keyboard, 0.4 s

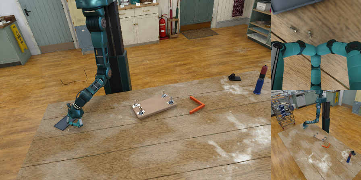R -486 849 881, -18 98 -5, 95 19 26, 1, tips 0 -8 135, 8 4 136, -8 5 136. Base. Camera 870, -6 56 82, 99 11 0

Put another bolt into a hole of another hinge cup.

> a56 r9 w10 i2 e1 l8 x1 index 1 0 1
